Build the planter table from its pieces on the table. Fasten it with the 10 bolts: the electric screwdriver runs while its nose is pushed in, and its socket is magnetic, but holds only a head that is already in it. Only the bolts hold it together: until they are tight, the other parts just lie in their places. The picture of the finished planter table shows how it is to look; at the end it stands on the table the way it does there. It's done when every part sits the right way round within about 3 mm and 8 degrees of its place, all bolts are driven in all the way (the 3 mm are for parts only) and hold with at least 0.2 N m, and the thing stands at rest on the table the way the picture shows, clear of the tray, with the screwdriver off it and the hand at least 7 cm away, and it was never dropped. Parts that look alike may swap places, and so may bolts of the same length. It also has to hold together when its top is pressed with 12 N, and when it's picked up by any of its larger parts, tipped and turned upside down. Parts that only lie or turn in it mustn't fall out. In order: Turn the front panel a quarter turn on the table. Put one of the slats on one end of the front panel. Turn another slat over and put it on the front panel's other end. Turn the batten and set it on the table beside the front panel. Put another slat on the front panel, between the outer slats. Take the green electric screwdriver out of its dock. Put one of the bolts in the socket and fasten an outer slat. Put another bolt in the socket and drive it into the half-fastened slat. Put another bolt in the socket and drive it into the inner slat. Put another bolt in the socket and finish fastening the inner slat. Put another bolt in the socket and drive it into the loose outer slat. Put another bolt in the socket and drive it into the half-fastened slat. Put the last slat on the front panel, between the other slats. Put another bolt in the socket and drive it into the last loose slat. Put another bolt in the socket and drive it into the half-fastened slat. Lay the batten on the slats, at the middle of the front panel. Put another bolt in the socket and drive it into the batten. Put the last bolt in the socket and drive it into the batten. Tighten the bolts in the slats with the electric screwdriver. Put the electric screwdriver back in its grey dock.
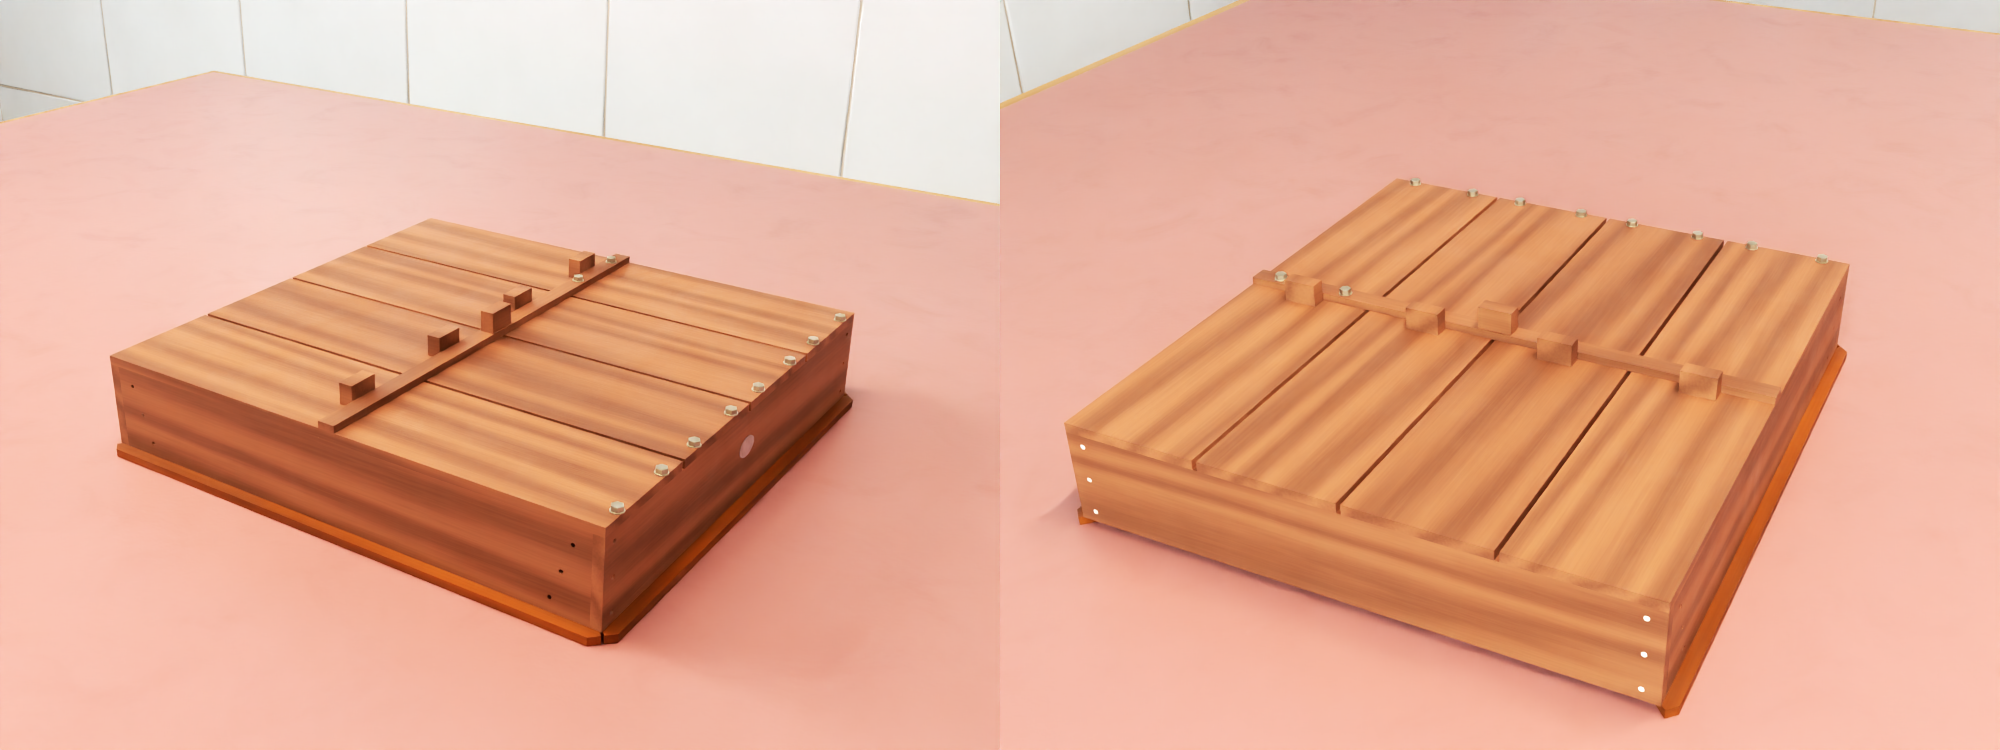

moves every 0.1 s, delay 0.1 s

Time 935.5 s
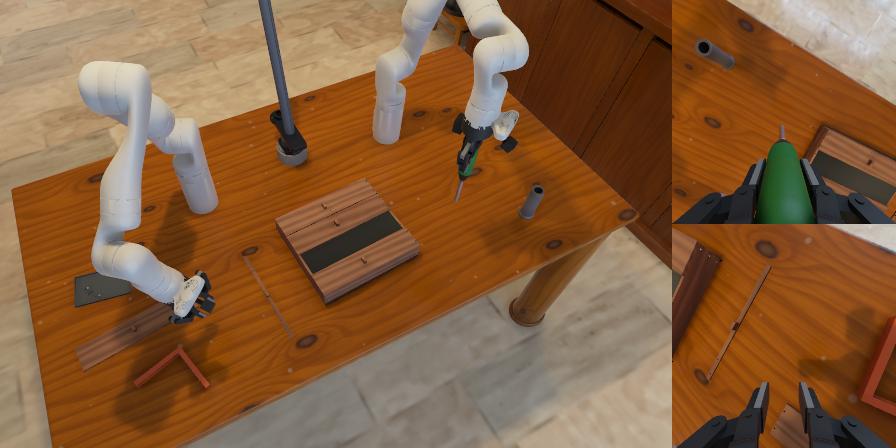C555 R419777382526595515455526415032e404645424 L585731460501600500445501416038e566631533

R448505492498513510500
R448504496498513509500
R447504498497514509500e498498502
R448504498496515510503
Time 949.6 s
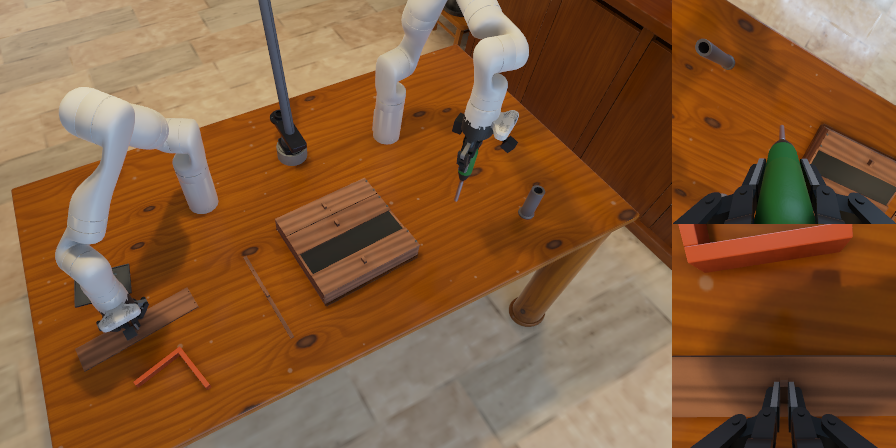C555 R371798378500600500418499443007e395653414 L585731460501600500445501416038e566631533

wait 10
R500500500
R500498500
R500496500
R500487500
R500477500
R499467499e509484519
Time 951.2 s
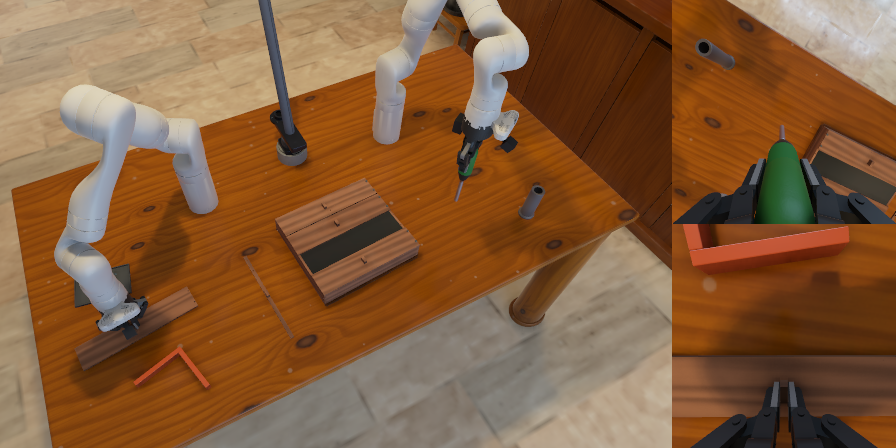C555 R371796378499600500418499443007e396651415 L585731460501600500445501416038e566631533

R499462501
R503461501
R507464500
R518473500
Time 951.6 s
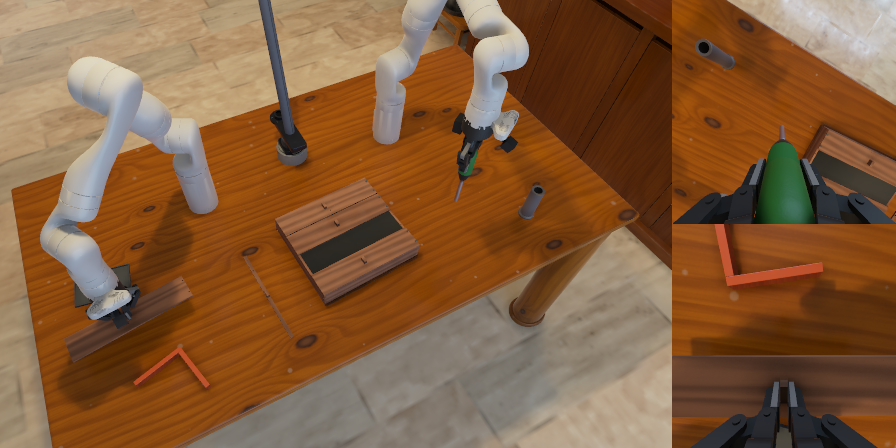C555 R371780378500600499418499443007e400644426 L585731460501600500445501416038e566631533

R531483500
R544492501501501500500
R549497503
R552500503
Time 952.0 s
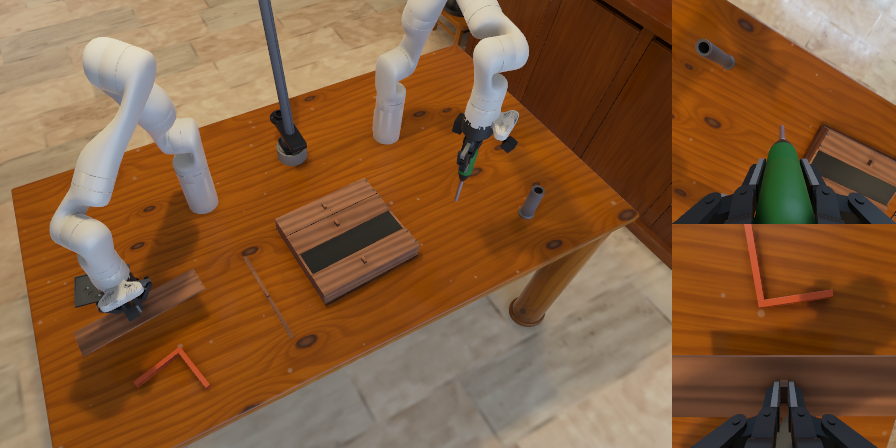C555 R384772378500600500418500443007e406640433 L585731460501600500445501416038e566631533

R553500502
R552500503500501500500e526500509
R551500505
R551500508
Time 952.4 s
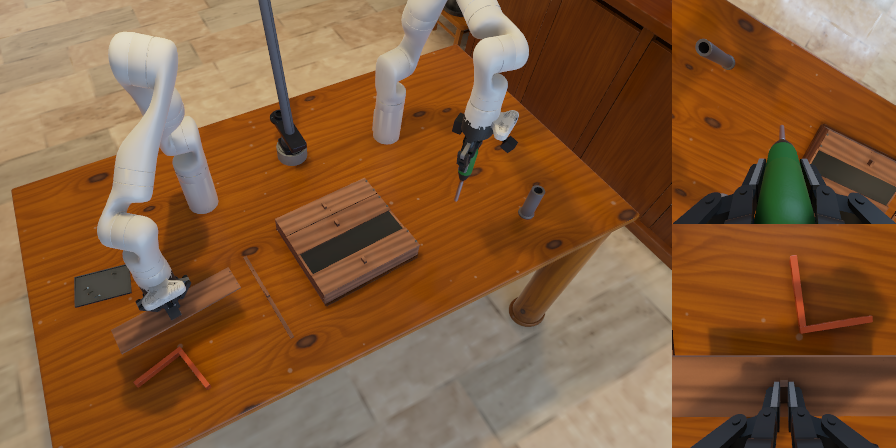C555 R406772379499600500417499444007e417639437 L585731460501600500445501416038e566631533

R550500510
R549499513
R550500516500501499500
R550500518
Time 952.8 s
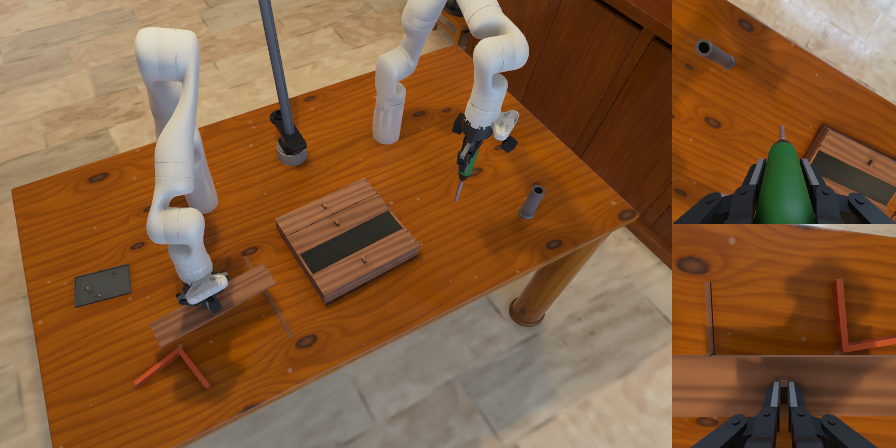C555 R428772384499600500417499445007e426639441 L585731460501600500445501416038e566631533

R549501520
R547500523
R546500526500500500500e521500520
R544499528
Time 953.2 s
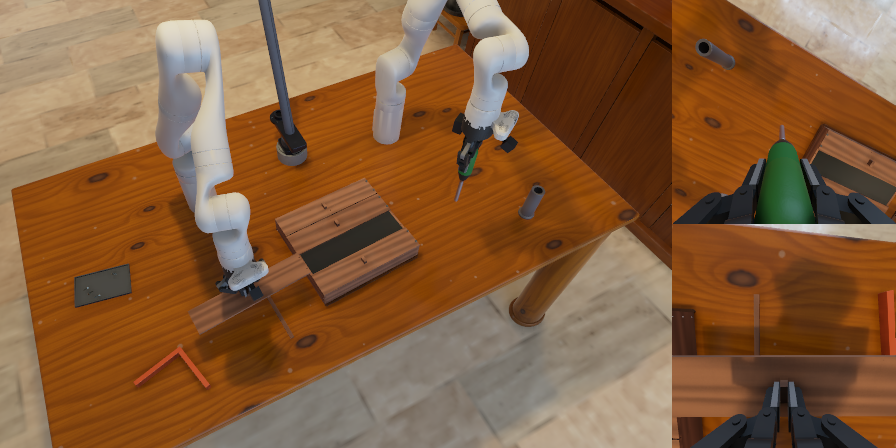C555 R449772392500600500416500446007e434639448 L585731460501600500445501416038e566631533

R543500530500501500500
R541500532
R539500535
R536500538500501500500
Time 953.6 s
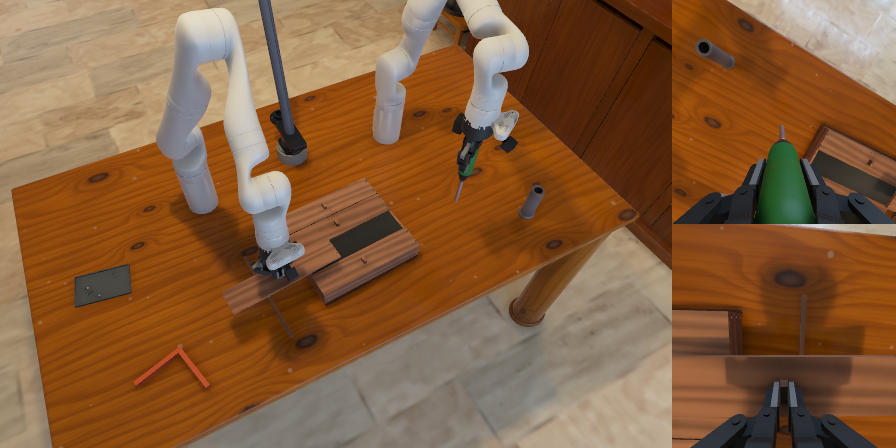C555 R468772405500600500415500447007e442639457 L585731460501600500445501416038e566631533

R534499540
R532499542
R530500543
R531500542500501500500
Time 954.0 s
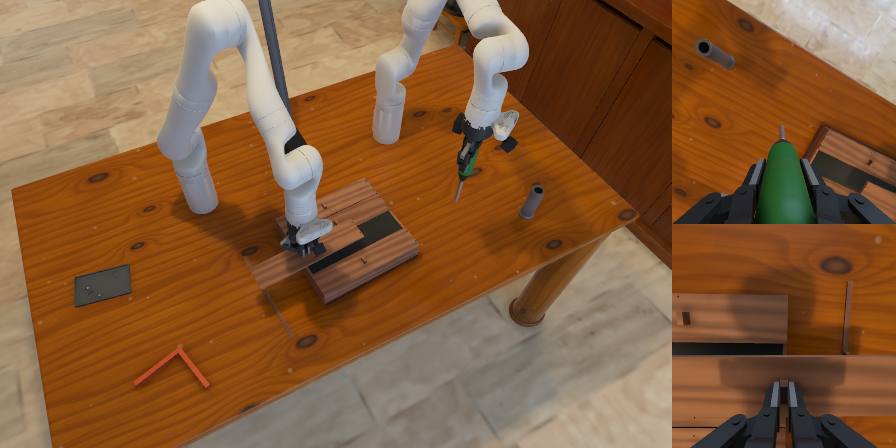C555 R484772422500600499415499448007e446639466 L585731460501600500445501416038e566631533

R535500538
R538502532
R539505526e523512515
R533508518
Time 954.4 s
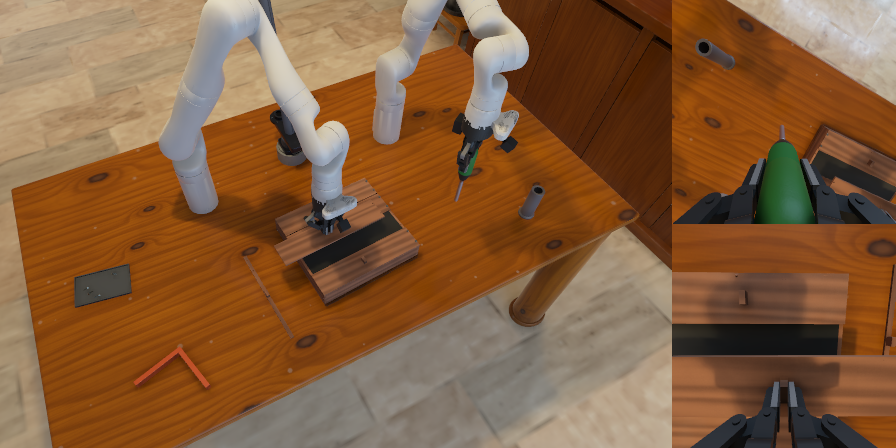C555 R499772439499600499414499449007e452641475 L585731460501600500445501416038e566631533

R522512511501501499500
R511512504
R504508500500500499500
R501503499
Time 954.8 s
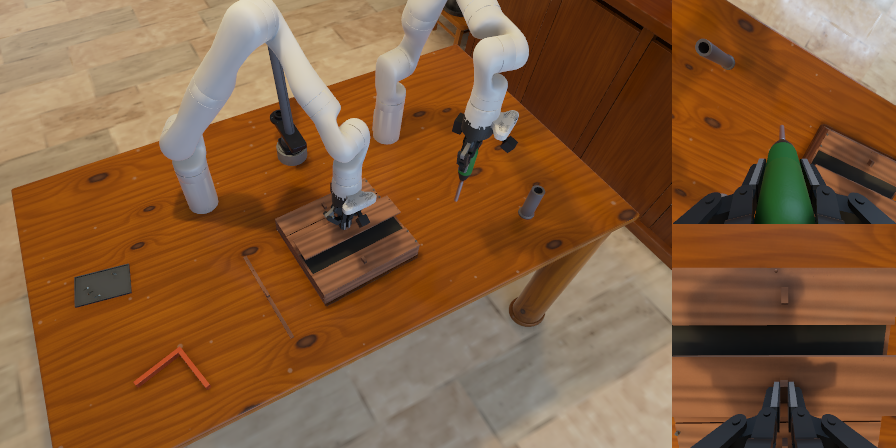C555 R509776444500600500414500449007e460646477 L585731460501600500445501416038e566631533

R499502500
hold
hold
R500499500
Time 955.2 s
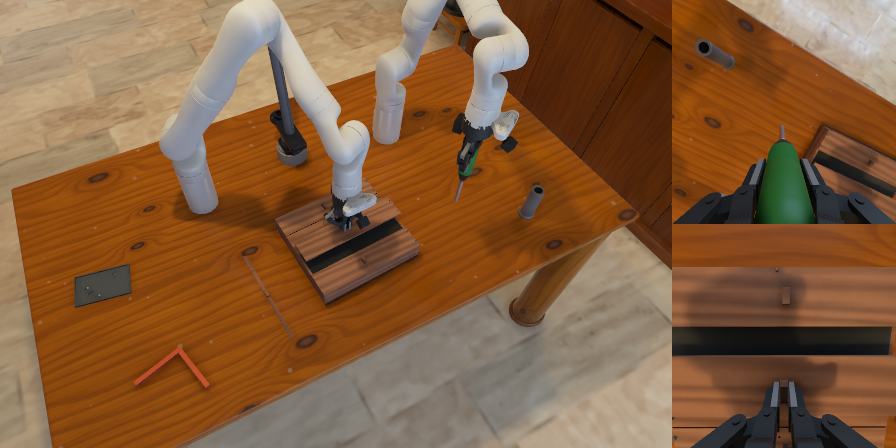C555 R509777444500600500414500449007e460646477 L585731460501600500445501416038e566631533

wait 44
R501501499
R501502497
R503506492500501500500
R506510488
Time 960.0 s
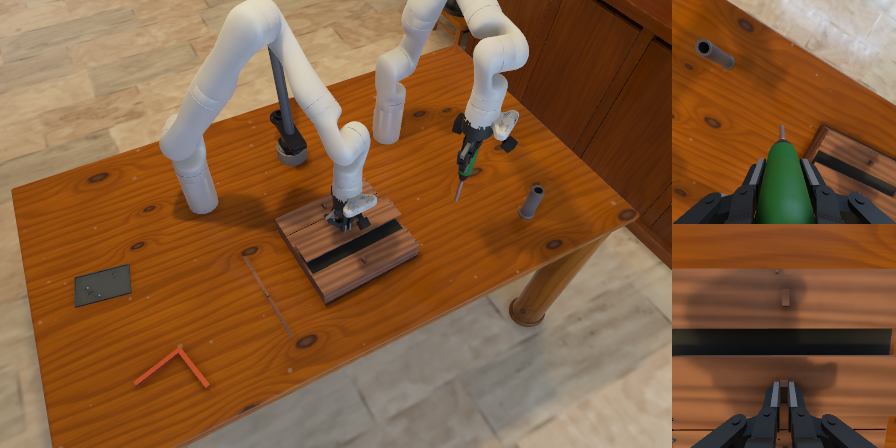C555 R510778443500600499414500449007e461646477 L585731460501600500445501416038e566631533

R506512488
R504510490
R502509494
R502508497
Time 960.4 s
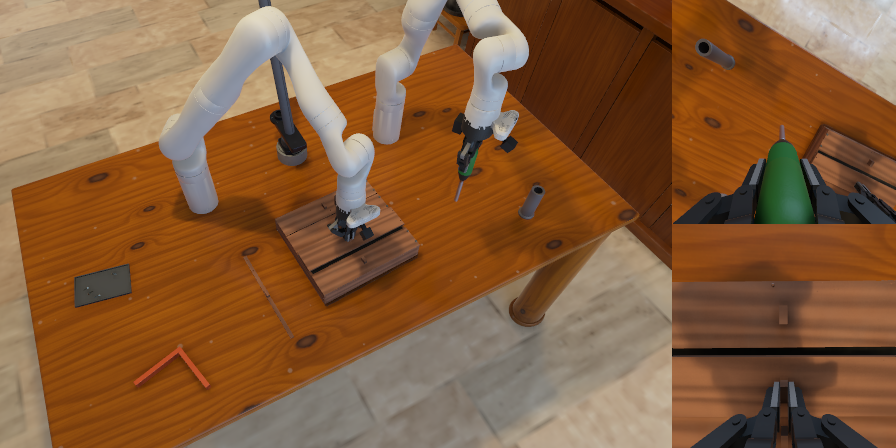C555 R512783438500600500414500450007e465650473 L585731460501600500445501416038e566631533

R501506500
R501505501500500500515
hold
hold
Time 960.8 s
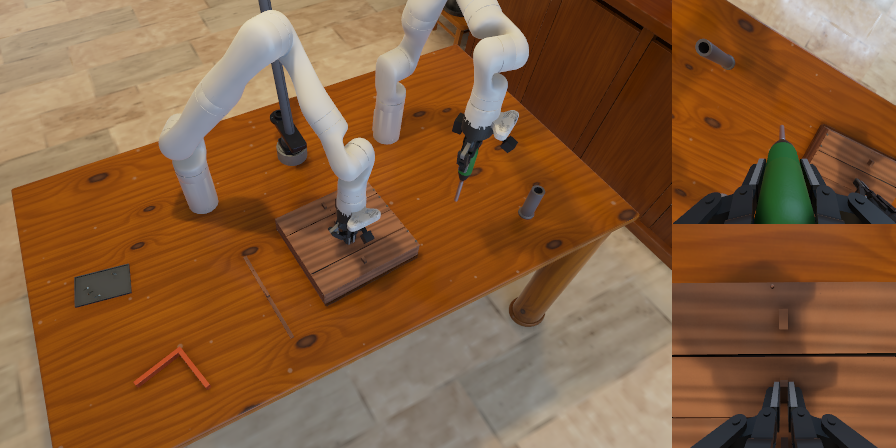C555 R512785438500600500414500450008e466651472 L585731460501600500445501416038e566631533

hold
hold
R499499500
R499497500
R500491500
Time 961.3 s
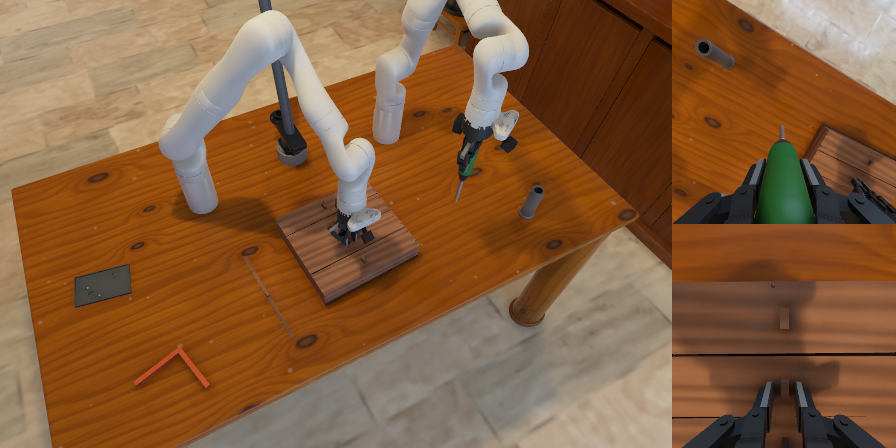C555 R512785438500600500414500450022e466651472 L585731460501600500445501416038e566631533

R501483499
R501476499
R500473499
R500477500
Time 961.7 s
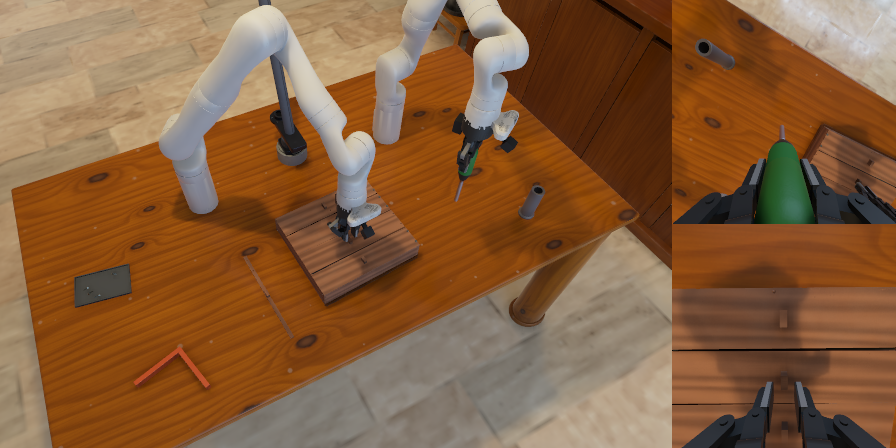C555 R512779438500600500414500450022e463648473 L585731460501600500445501416038e566631533

R500486500
R500495500
hold
hold
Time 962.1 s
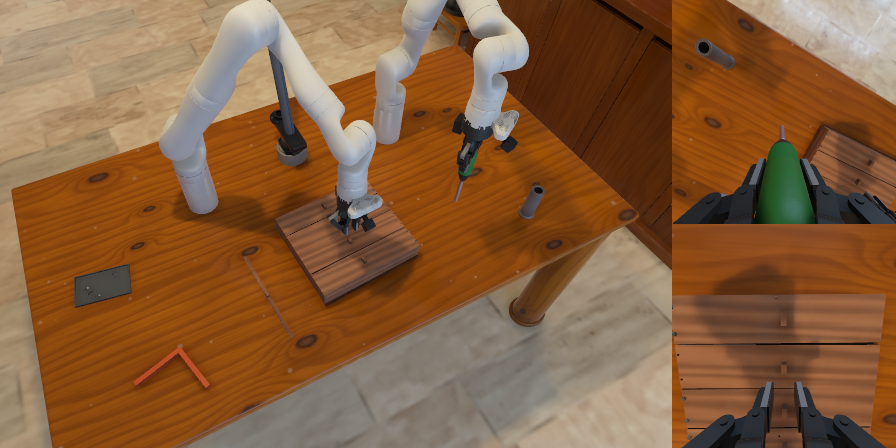C555 R512772438500600500414500450022e460646474 L585731460501600500445501416038e566631533

hold
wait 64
R498500500500501500500 L498499500
R495500500500502500500 L495499499
R487500499500505500503 L487498497
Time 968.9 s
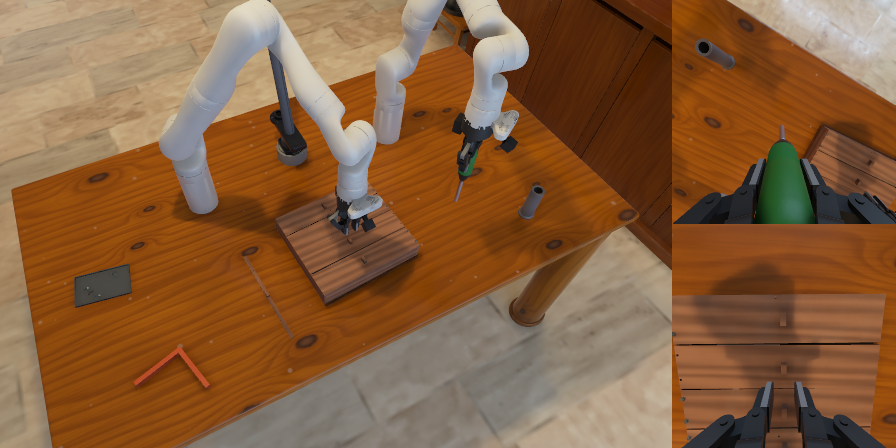C555 R512772438500600500413500450022e460646474 L585731460501600500445501416038e566631533

R474501497500509500503 L473497494
R461502495500513499503 L460497491
R451503493500516499495 L451497489499500500500
R447504494500518499500e475485503 L448497490e493500495
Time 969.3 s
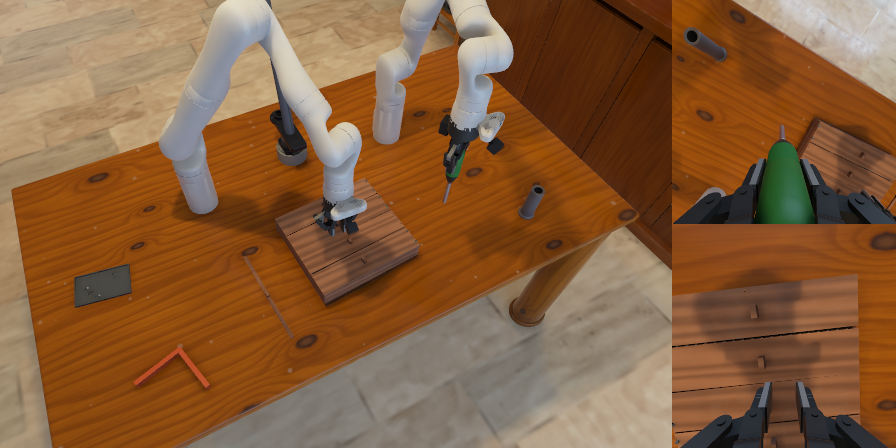C555 R501772437500600500408500461025e454642475 L574731457501600500445500416038e564631533

R447504494500519499500 L447495492
R448502494500519500500 L447495494500501501500
R447500491500519500500 L446494497500501502500
R448500488500520500497 L445495499
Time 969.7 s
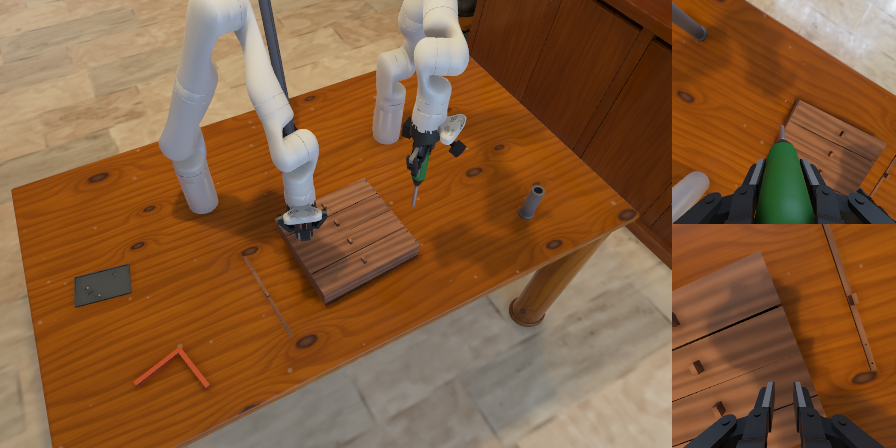C555 R478774434502600500401502489020e443636475 L551729454500600499445500416038e560631530

R451501484500520500500 L446495500499500501500
R454502478501520500500 L449497501499500501500
R456502471501520500500 L454497502
R458501467500519499500 L464497502500500501500
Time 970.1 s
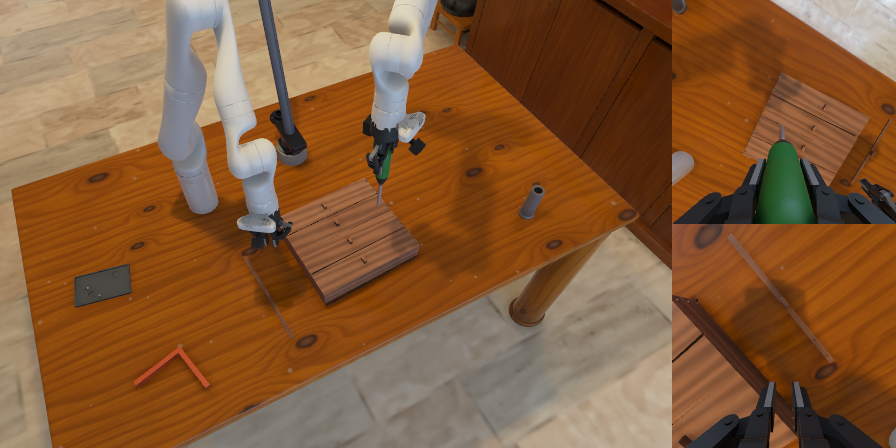C555 R457775427503600500402503519017e434633471 L528728454499600498445498417038e555631528

R457502468500518500500 L479498501
R455503471501517500497 L491499500
R453504474501516500507e497504476
R450503477500516500500
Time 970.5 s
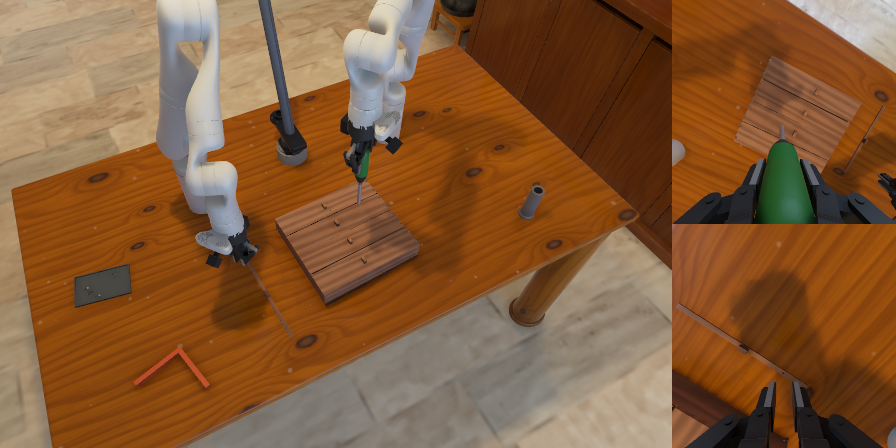C555 R438775414504600500411503545017e431634462 L517728455498600499445498416038e552632525

R449502481500515500500
R448502484501514500500
R448503488501514500500
R447502492500514500500
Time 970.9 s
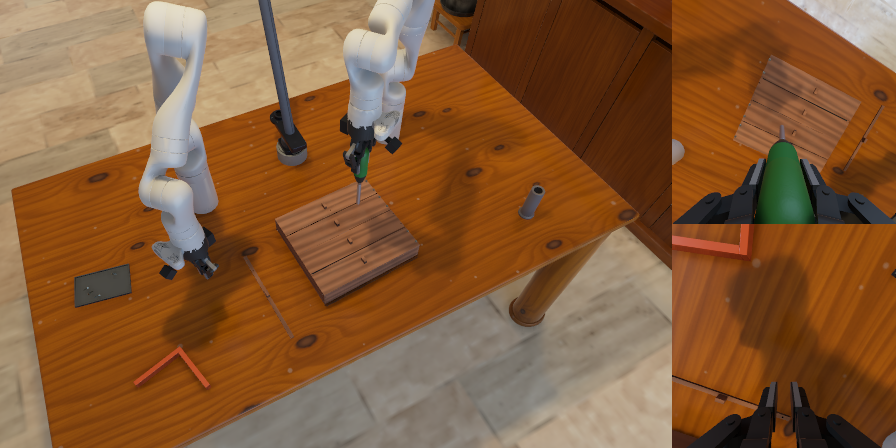C555 R416777406504600500423503564014e427635451 L517727455498600498445498417038e552632525

R448500497500513500500
R448500501501513500497
R447502504501514500500e482505480
R447503507501515500500
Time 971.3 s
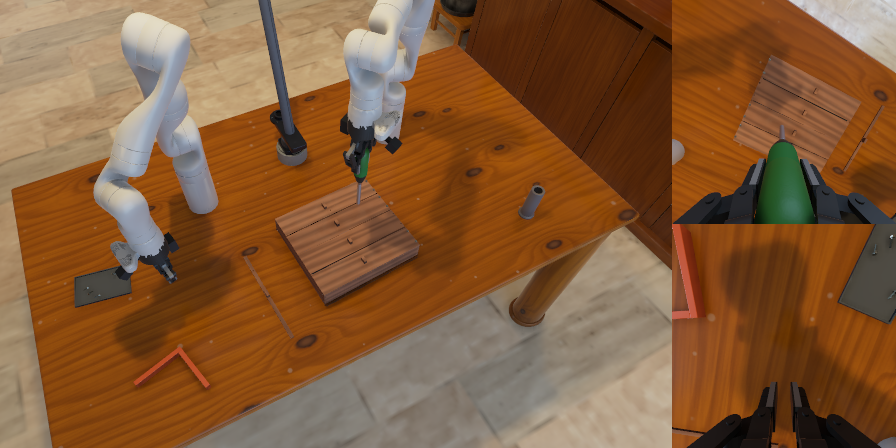C555 R393777404505600500438503578014e419636443 L517727455498600498445498417038e552632525

R447503510500516500500
R448503514501517499500
R450503518501518499500
R453504520501518500500
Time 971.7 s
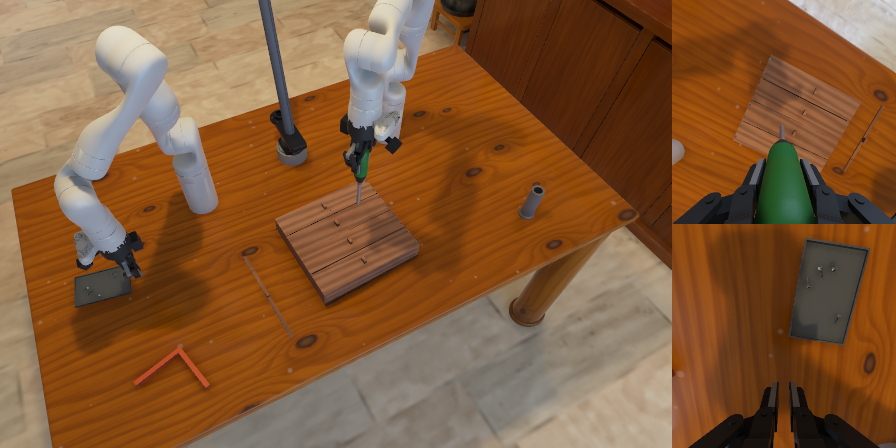C555 R370778408506600500459502591011e408639434 L517727455498600498445498417038e552632525

R460507521501517500503
R469513518501514500500
R480521513501509500500
R490525507501505500496e484515478
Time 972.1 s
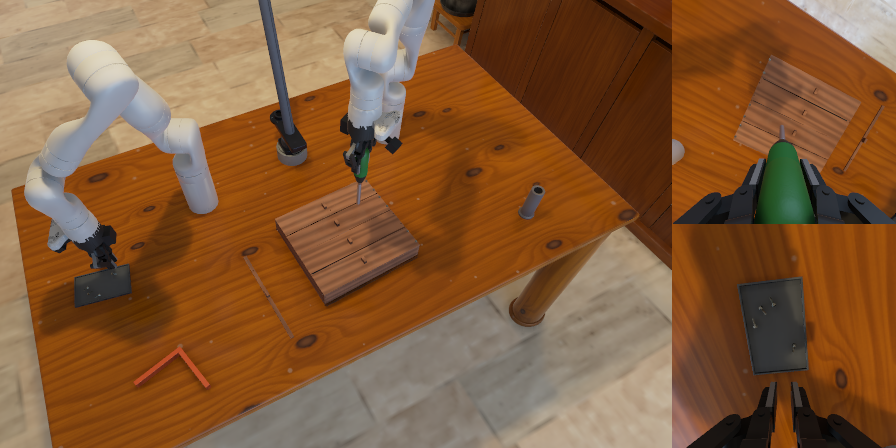C555 R352782417507600500482501598014e396642428 L517727455498600498445498416038e552632525

R496525503
R499521501
R500512500
R500505500
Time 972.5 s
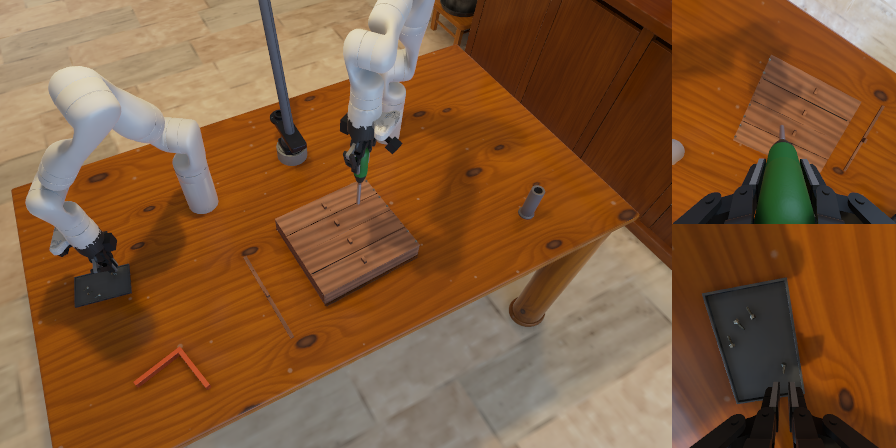C555 R350792419507600501487500599009e389649419 L517727455498600498445498417038e552632525

hold
R501500500
hold
hold
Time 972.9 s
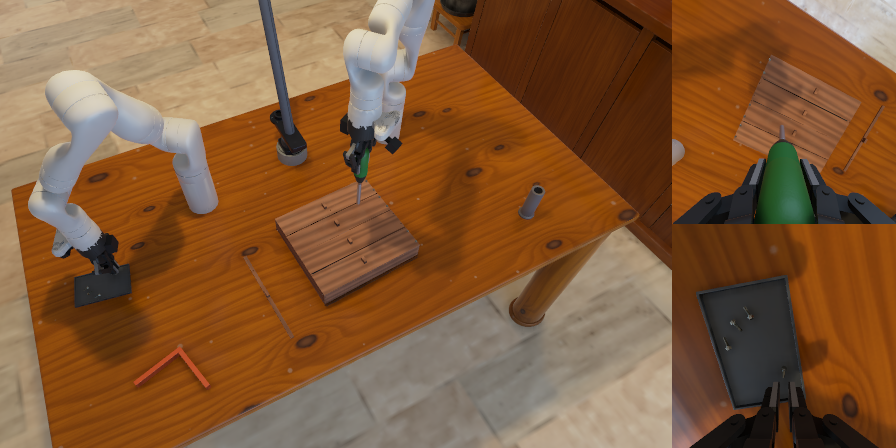C555 R350794419507600501487500599009e388649419 L517727455498600499445498416038e552632525

hold
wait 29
R500502500
R499505500
R499508501
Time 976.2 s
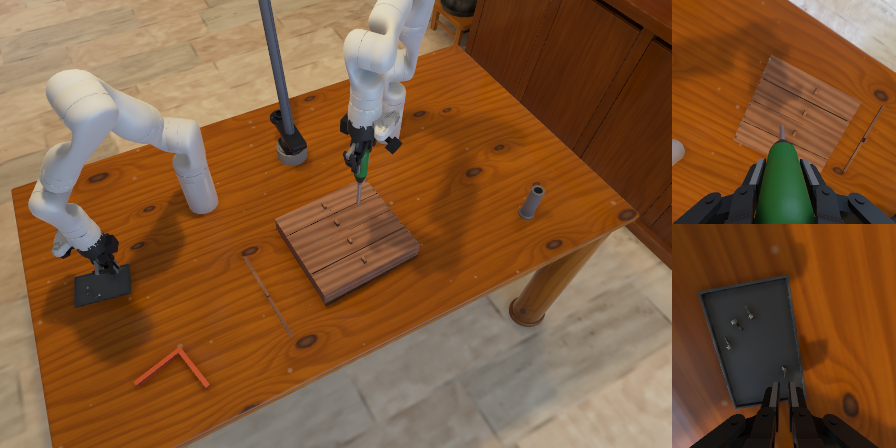C555 R350794419507600501486500599009e388649419 L517727455498600499445498416038e552632525

R499510500
R499509500
R499506500
R500503500
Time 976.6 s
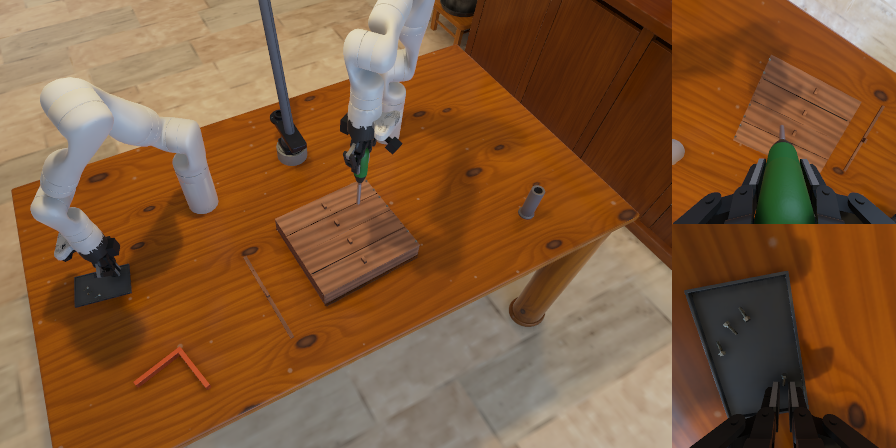C555 R349798419507600501486500599009e386652416 L517727455498600498445498417038e552632525

R501502500
R500501500
hold
R500501500500500500495
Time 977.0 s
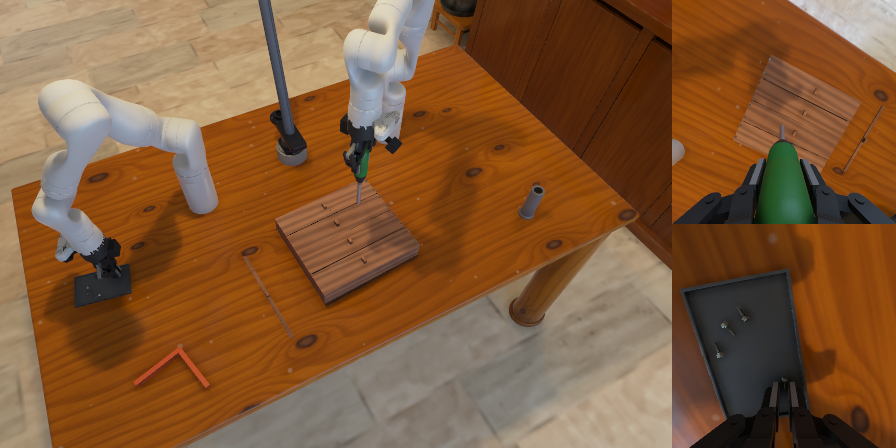C555 R349799419507600501486500599009e385652416 L517727455498600499445498417038e552632525

hold
hold
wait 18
R500499500
R500497500
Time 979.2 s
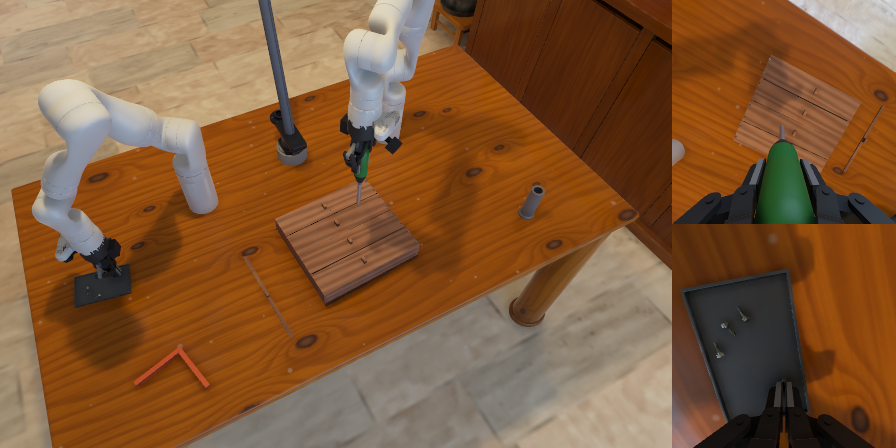C555 R349799419507600501486500599002e385652416 L517727455498600499445498417038e552632525

R500491500
R500483500
R504477497500497500500
R508475494501492499500
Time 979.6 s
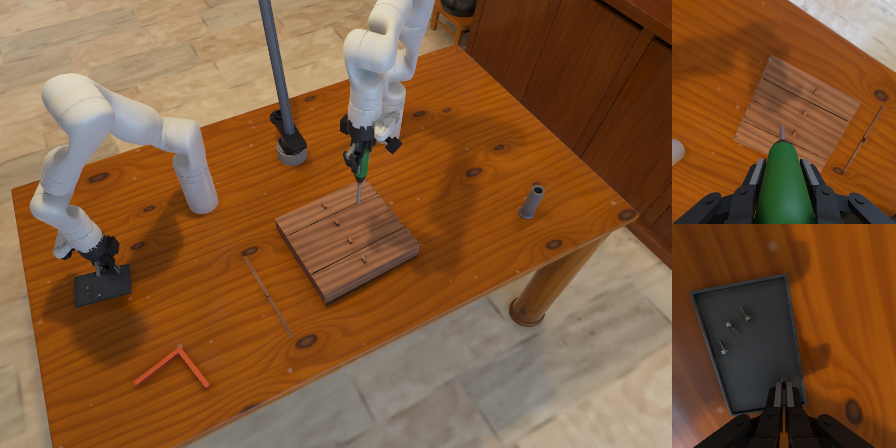C555 R349795419507600501486500599002e387649419 L517727455498600499445498416038e552632525

R516479491503485497500
R525487486505477495500
R533493483506471493500
R537495482506468491500
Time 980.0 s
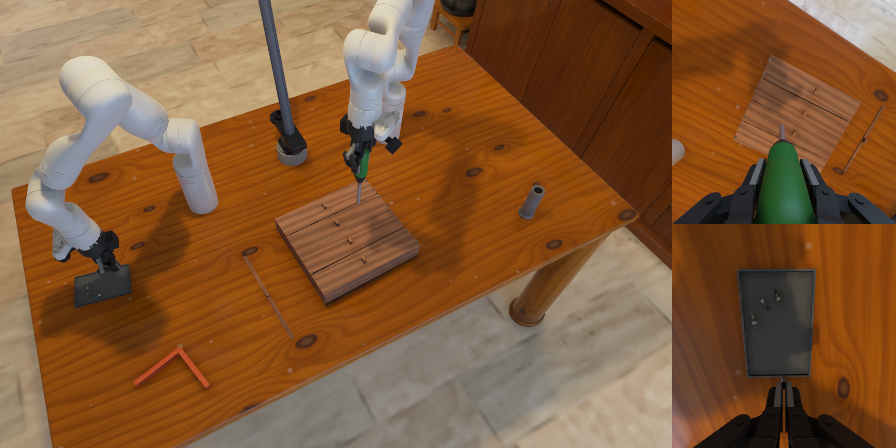C555 R356786415510599506466498594002e396645423 L517727455498600499445498416038e552632525

R542497482505468490500e513507491
R546498482504468489500
R549498486503469488500
R550497491502471487500
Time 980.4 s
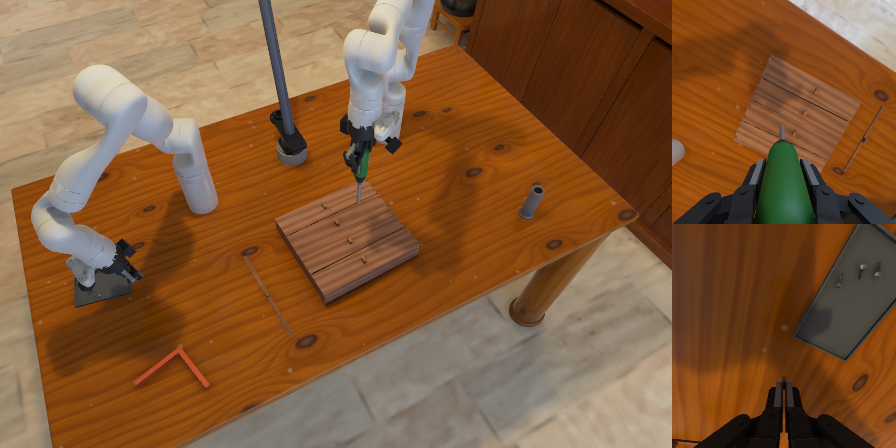C555 R374784407518596520426500567002e402648420 L517727455498600499445498417038e552632525

R551497495502473487500
R550497497501475487500
R550497500500475486500e509504496
R550496504500476485500
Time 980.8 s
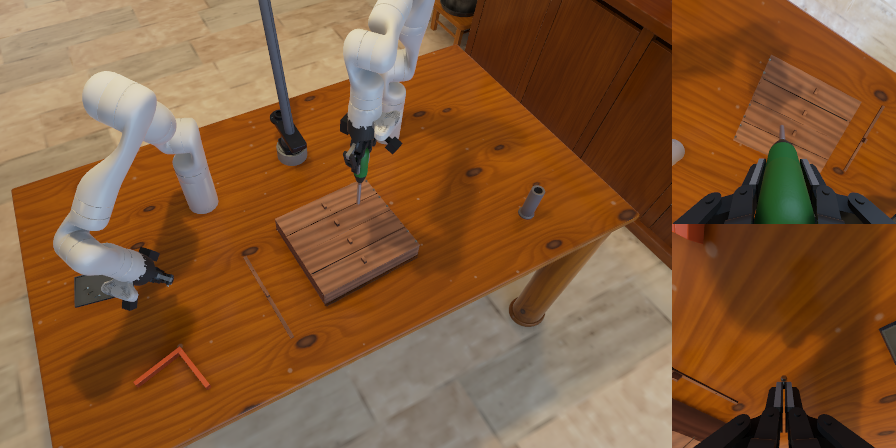C555 R395783404524592531406515531002e406649419 L517727455498600499445498417038e552632525

R551496507500477485500
R550496509500477485500
R549496512499477484500
R547496515498477482500
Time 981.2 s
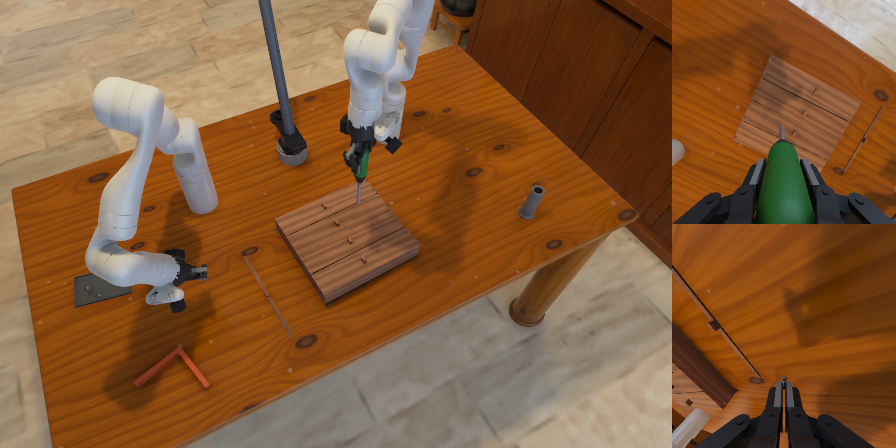C555 R417781407530586541406535496002e410650418 L517727455498600499445498417038e552632525

R546496519498477481500
R545496521498478481500
R543495523498478480500
R538496525497478478500
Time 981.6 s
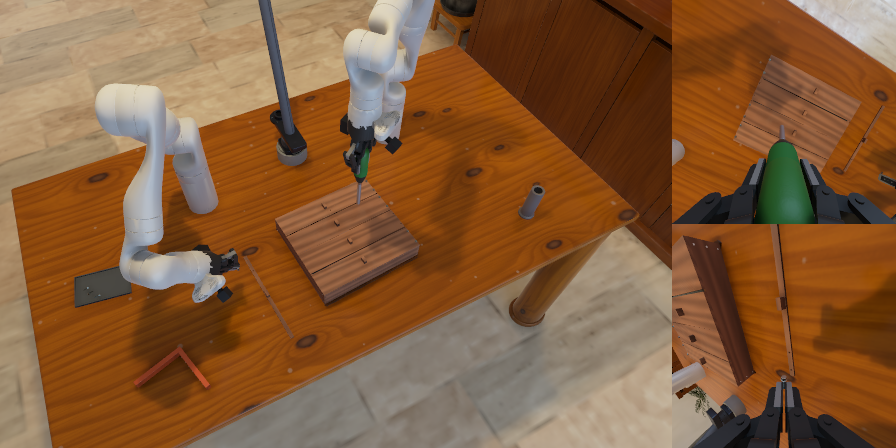C555 R438779414536578551426557464002e411651416 L517727455498600499445498417038e552632525

R534497525497479477500e498507491
R532496525496480477500
R532496524496480477500
R531497521496482477500
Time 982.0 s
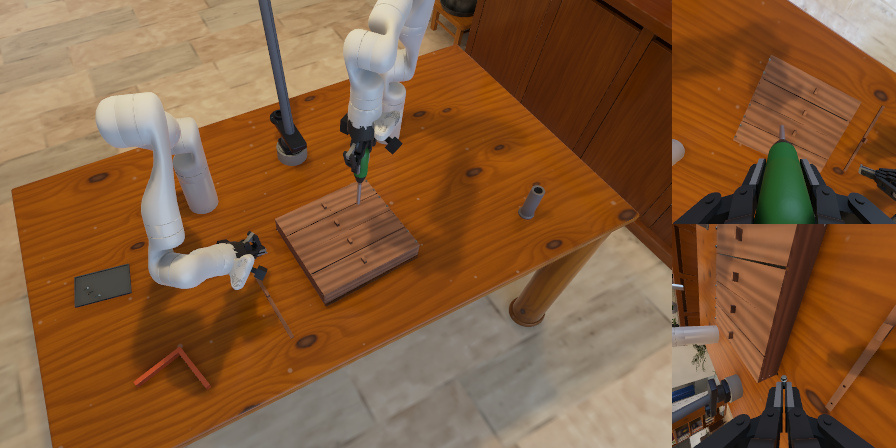C555 R453778425542568560464573442002e410654413 L517727455498600499445498417038e552632525

R532497517496482475500
R534497514495482474500
R537497512494483473500
R541495511494484472500
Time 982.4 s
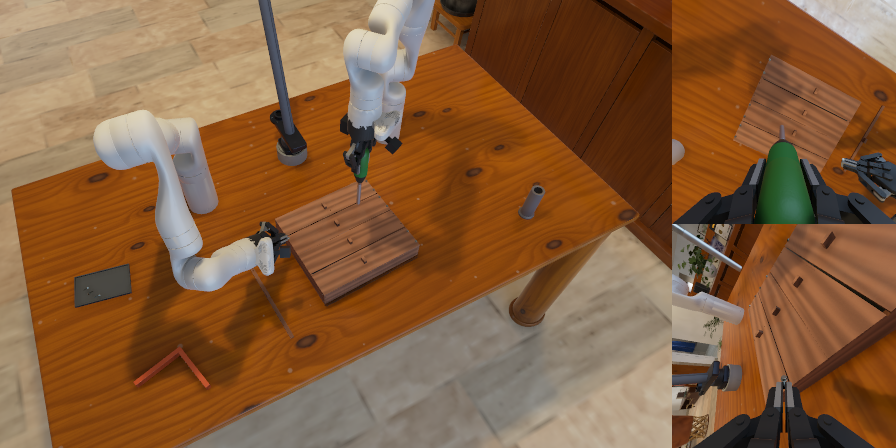C555 R468776433546557568510573433002e409661406 L517727455498600498445498417038e552632525

R543495507494485471500
R544495505493485470500
R545496505493486469500
R547496506493488469500e510538479
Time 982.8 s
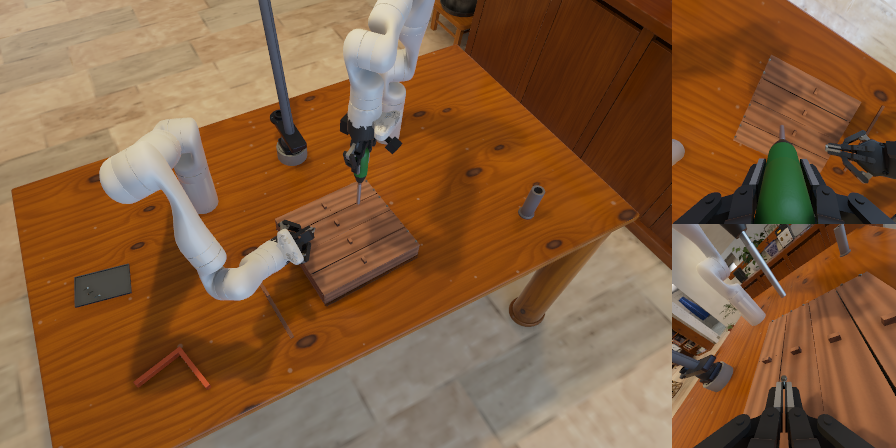C555 R486775436550543575555552434002e410673396 L517727455498600498445498417038e552632525

R546496507493489470500
R544496508493491472500
R538498512495494478500
R531499518497497486500
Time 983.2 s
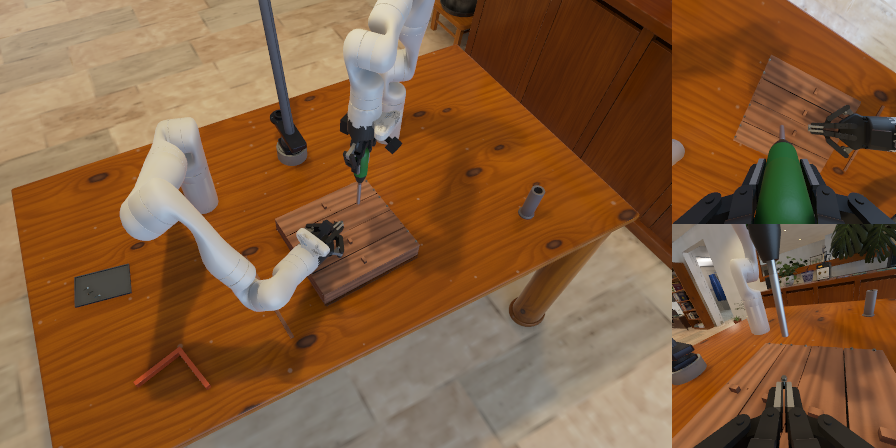C555 R506773439552529580581513443002e415690388 L517727455498600498445498417038e552632525

R523499520498499492500
R516499519
R510500515
R505500509
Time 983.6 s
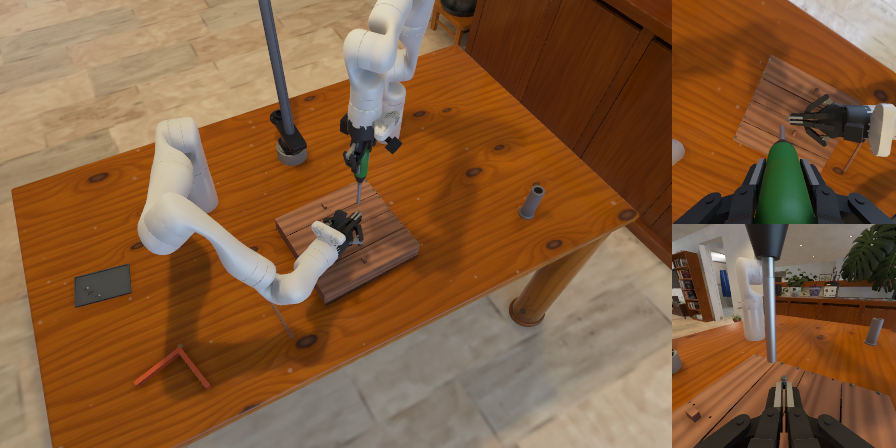C555 R517772447553524582584499446002e421696387 L517727455498600499445498417038e552632525

R502500504
hold
hold
hold
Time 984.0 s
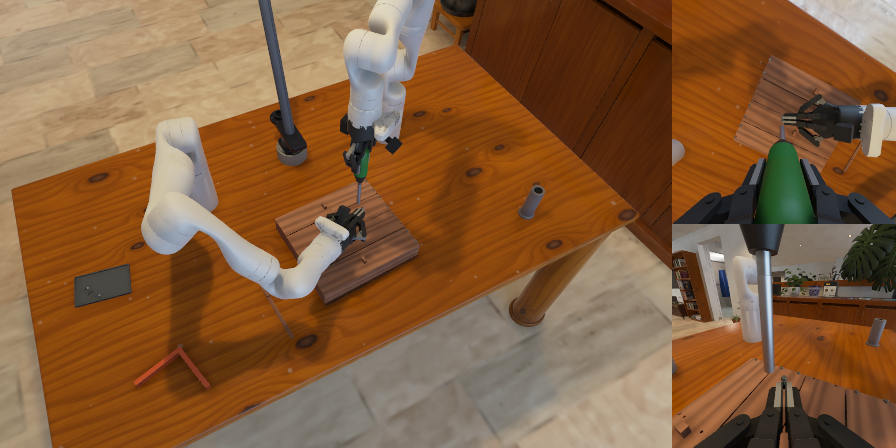C555 R519772450553524581584500445002e422696387 L517727455498600499445498416038e552632525

hold
hold
R500500500
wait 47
L501499499
L502500498
L504501497
L506502496
L506501496
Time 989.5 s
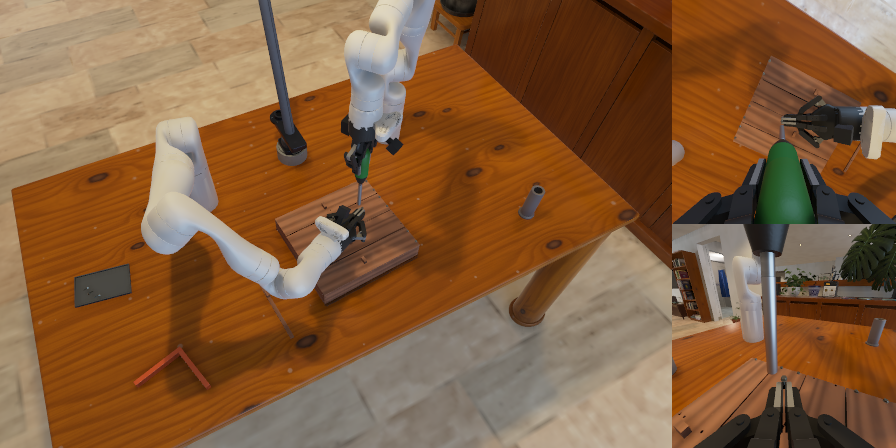C555 R519772450553524581584500445002e422696387 L518728454498600499445498417038e552632525

L505501497
L502501498
L501502499
L500502500
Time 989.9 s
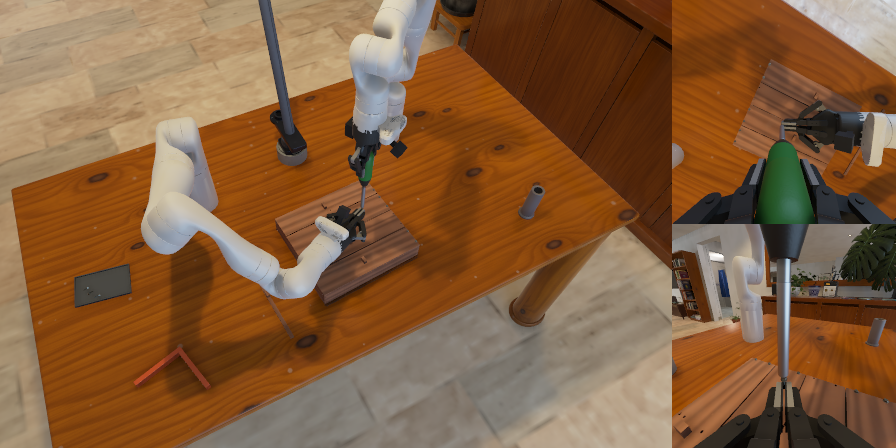C555 R519772450553524581584500445002e422696387 L520729452498600499445498416038e553632524

L500502500
L500501500500508500500e507501498
R500499500 L500500500500522500500e517504493
L501500501500531500500e525507489
